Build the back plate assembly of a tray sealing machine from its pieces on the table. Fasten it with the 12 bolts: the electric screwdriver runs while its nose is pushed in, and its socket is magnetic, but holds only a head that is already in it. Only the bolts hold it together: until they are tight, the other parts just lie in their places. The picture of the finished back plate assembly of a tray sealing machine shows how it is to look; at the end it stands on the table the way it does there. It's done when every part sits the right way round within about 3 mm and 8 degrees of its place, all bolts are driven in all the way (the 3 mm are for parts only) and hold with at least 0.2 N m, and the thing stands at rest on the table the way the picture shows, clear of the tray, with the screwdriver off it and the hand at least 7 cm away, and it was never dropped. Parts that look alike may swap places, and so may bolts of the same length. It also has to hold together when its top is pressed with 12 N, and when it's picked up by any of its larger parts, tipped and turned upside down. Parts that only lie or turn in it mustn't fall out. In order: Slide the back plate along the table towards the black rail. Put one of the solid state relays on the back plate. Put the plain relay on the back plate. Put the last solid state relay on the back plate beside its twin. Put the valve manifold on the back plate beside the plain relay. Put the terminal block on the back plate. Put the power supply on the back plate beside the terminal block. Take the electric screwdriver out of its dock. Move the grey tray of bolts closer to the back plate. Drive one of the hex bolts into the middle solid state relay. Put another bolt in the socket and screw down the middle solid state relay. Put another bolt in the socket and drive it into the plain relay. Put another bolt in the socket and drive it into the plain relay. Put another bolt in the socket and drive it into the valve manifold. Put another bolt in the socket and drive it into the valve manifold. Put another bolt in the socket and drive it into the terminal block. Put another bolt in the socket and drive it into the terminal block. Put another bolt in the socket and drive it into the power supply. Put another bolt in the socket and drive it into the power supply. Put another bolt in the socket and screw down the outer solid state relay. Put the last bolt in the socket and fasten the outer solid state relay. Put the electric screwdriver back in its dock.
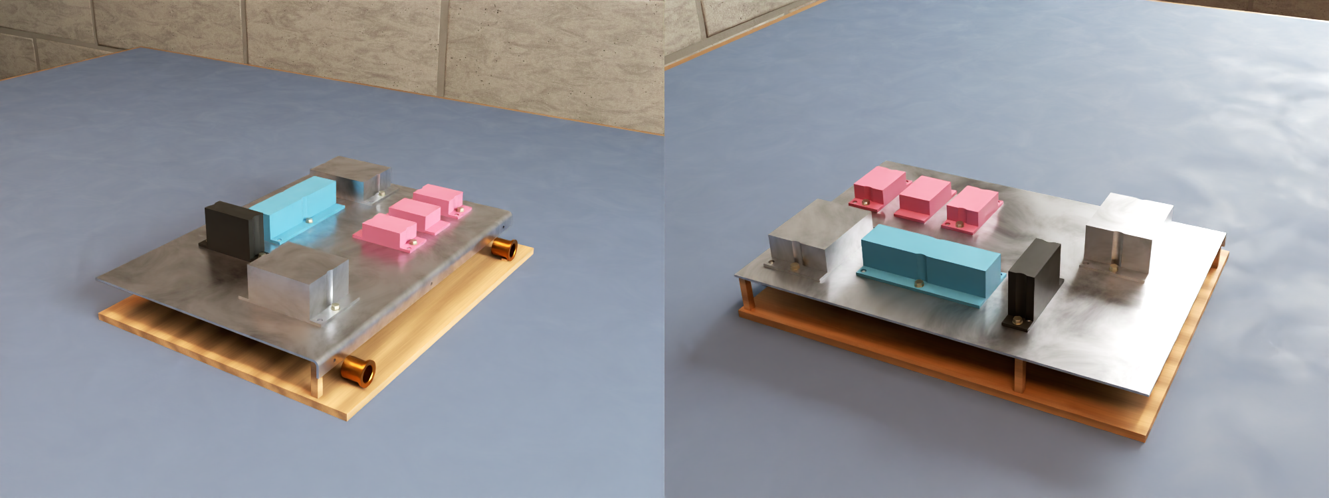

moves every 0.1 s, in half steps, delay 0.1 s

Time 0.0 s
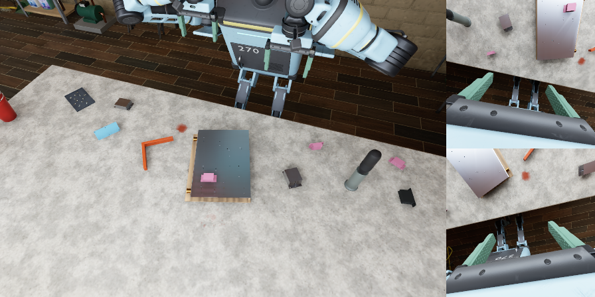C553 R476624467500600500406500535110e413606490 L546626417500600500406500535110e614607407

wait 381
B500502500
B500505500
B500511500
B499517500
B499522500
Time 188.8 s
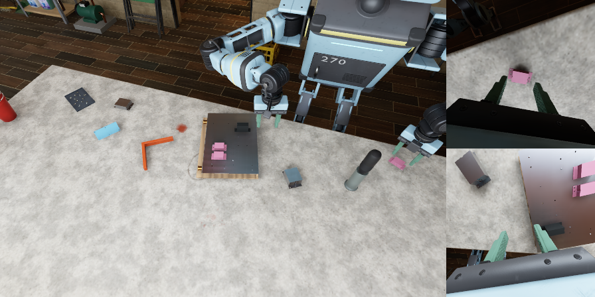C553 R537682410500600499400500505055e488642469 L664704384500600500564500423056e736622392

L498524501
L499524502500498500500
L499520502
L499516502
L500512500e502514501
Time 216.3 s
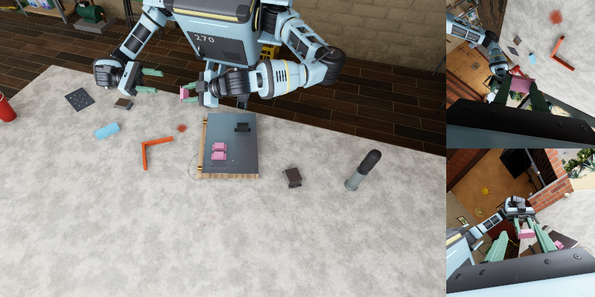C553 R441638424595497469472536411055e375674509 L463651420417547530501555416037e582628428

R454520519537504547500e450412509 L533560445521470444500
R452520518537506547500 L534564443517466443500
R450518518537510547500 L536562443514462446500
R449518520537512547500 L538562444512460447500
R449514522535514547500 L538560442509458449500
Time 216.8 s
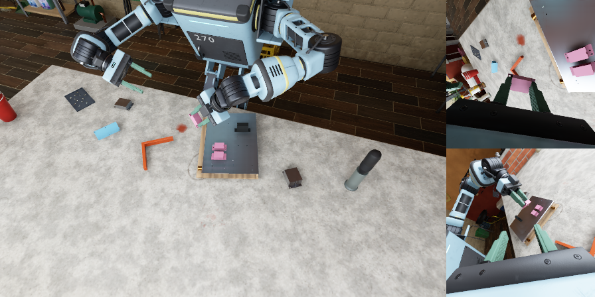C553 R428644429584547472449549429055e362652511 L473668404442579520553556436037e574616426

R447514519533516548500 L538560444505456450500
R445512519532516550500 L538562444501454451500
R443510518530518549500 L538558442498452454500
R443512518528520549500e504446486 L537556446495454457500
R445512521526522550500 L530554456493462463500
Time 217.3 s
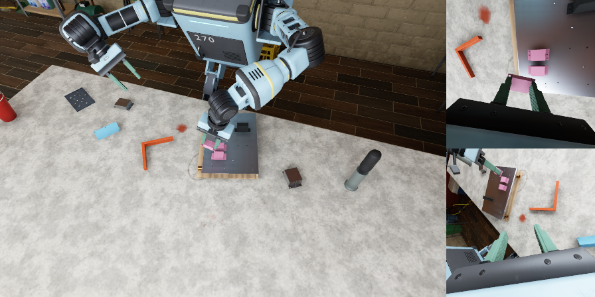C553 R413648435549586483419537454055e361636508 L484684388478597507593523472037e559611424

R447510519522522549500e504444491 L521550468495472472500
R454508519519518544500e503438497 L513546483496482482500
R461504514516514535500e504444499 L508534492498490491500
R472502511510512525500 L502524499499496498500e499522496
R484500506504506516500e502476499 L500514500
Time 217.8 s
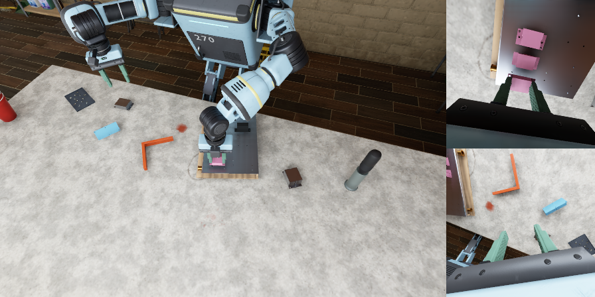C553 R400651440507600497403506475055e362621506 L490697381500600501600500495037e547614423

R493504504504502507500 L501512502
R498494499
L499502502
hold
hold
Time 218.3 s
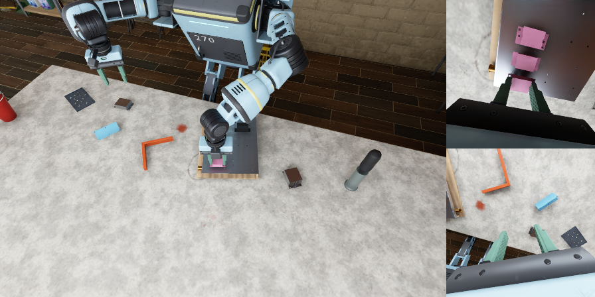C553 R398651441500600500402500478055e362618505 L489699381500600500600500495037e548616423

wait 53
L500502500
L502506499
L502508499
L501510498
L501510498
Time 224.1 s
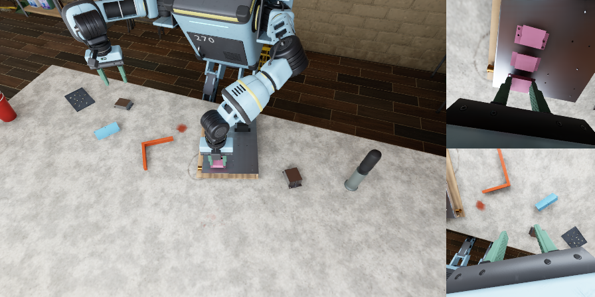C553 R398651441500600500402500478055e362618505 L490700380500600500600500495037e548617423

L500510500
L500508500
L498506499
hold
L501502498
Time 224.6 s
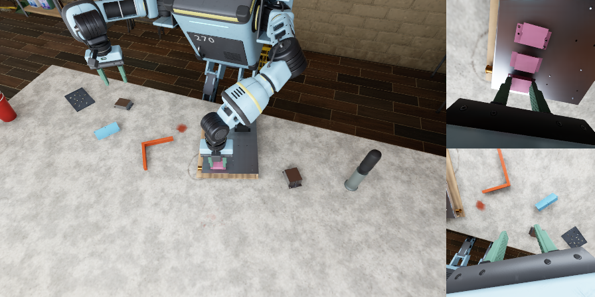C553 R398651441500600500402500478055e362618505 L490702380500600500600500495037e547618422

L502502499
hold
L502502501
L501502502
L499504502
hold
L500504500502500501500
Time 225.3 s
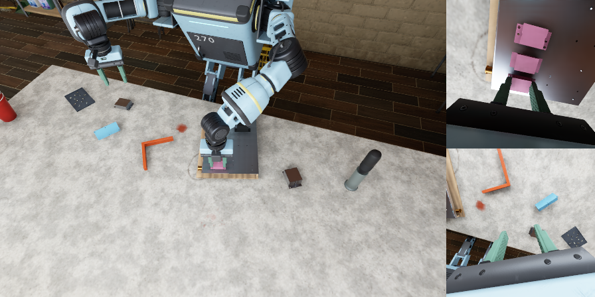C553 R398651441500600500402500478055e362618505 L490702380500600500600500495037e548618422

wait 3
L500506500
hold
L500506500500502500500
L500508500500508500500
hold
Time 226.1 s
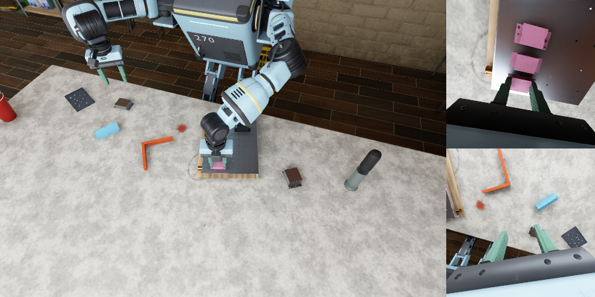C553 R398651441500600500402500478055e362618505 L490702380500600500600500494037e547619422

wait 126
L500506500500502500514
L500504500500498500509
L500498500501496502500
L500488500
L500478500500500500500
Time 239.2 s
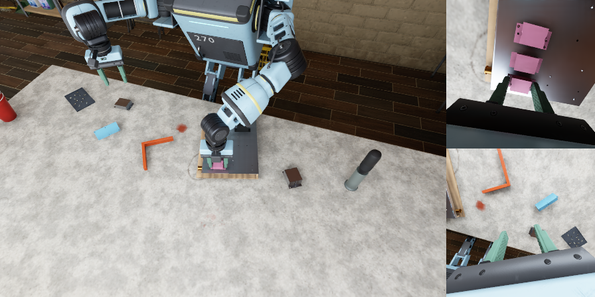C553 R398651440500600500402500478055e362618505 L490703380499600501600501495046e548619422

L498466499
L505458497500504500500
L518458496500510500500
L535466495500518500534
L553476495500528500500
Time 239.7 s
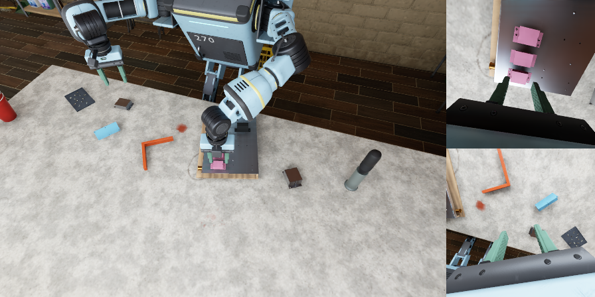C553 R398651441500600500402500478055e362618505 L491694380499600501600501492046e551614423

L569490491500538500500
L580504486500546500500
L589512484500550500500
L591514485500550500500
L591514485498550499500
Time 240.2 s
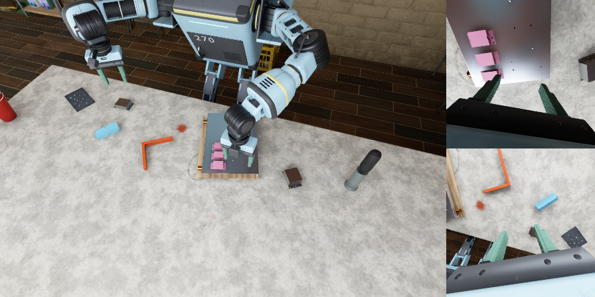C553 R398651441500600500402500478055e362618505 L511692377499600501590501456080e567614425

L591514485498550499500
L590514487500550500500e554508516
L588516486500550500500
L587516484500550500500
L590520487501550498500
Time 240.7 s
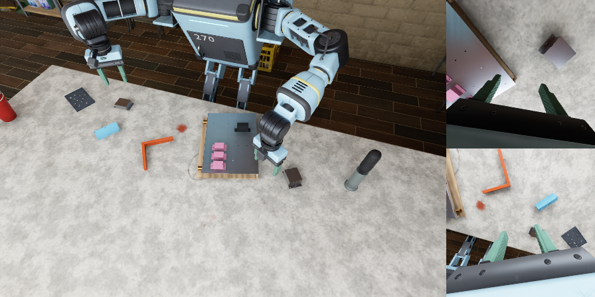C553 R398650441500600499402500478055e362617506 L536695373499600500559500419080e583617429

L585514485498548499500
L573512488500542500500
L556508492500532500500
L537504493500522500500
L521502497501512498500
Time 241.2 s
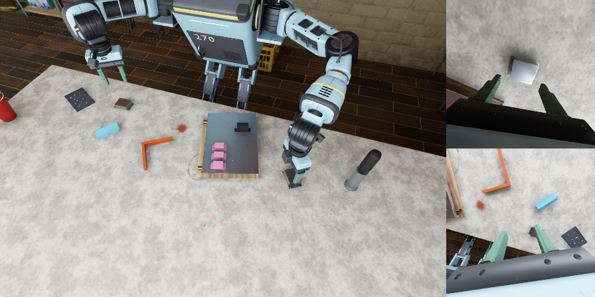C553 R398651441500600500402500478055e362617506 L557699370500600500522500402080e593621434

hold
L502502501500502500500
L500500500
hold
hold
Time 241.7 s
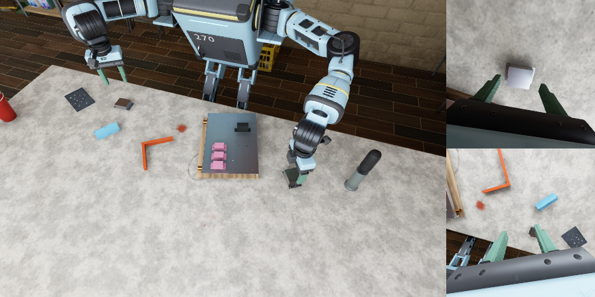C553 R398651441500600500402500478055e362617506 L560700369500600500516500401080e594622434

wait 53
L500502500500498500495
L498506499
L498512501500496500500
L497518503500494500500
L499522504498494499500
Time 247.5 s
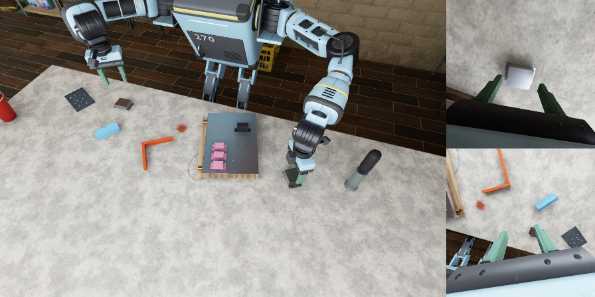C553 R398651441500600500402500478055e362617506 L559701370500600500518500402075e594622434

L498524501
L499526502500498500500e493504496
Re500504500 L499524502
L500520500
L500520500
